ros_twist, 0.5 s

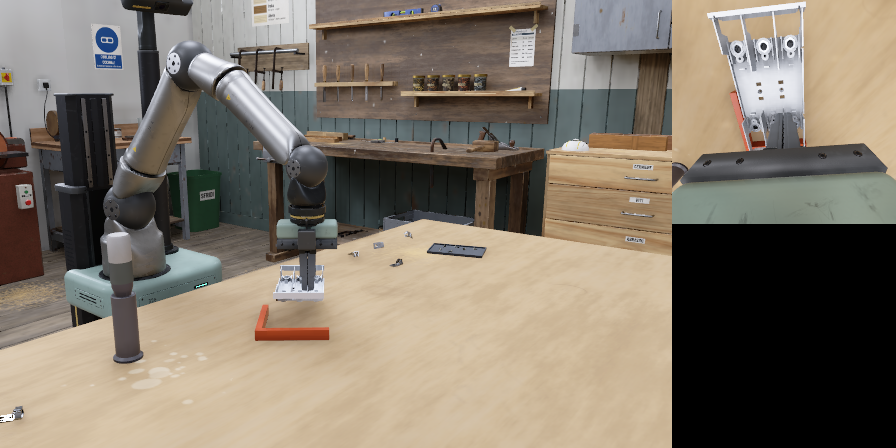R 563 45 75, -1 0 -100, 76 65 -1, 1. Base. Camera 1296 -757 430, -62 75 -22, 77 64 0

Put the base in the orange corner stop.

twist: {linear: {x: 0.012, y: -0.034, z: -0.069}, angular: {x: 0.00, y: 0.00, z: 0.00}}
gripper: {position: 0.000}
cmd_vel: {linear: {x: 0.000, y: 0.000}, angular: {z: 0.000}}
